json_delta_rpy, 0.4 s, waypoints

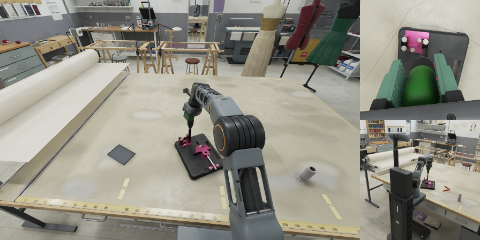R 655 178 1008, 24 23 -94, 68 -73 0, 36. Base. Camera 24 174 1502, 76 7 -64, 9 -100 0

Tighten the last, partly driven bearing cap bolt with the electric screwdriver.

{"arm": {"position": {"x": -0.2, "y": 0.1, "z": -5.9}, "rotation": {"roll": -0.1, "pitch": 0.1, "yaw": 0.0}, "grip": 0.29}, "base": {"forward": 0.2, "left": 0.0, "turn_left": 0.0}}
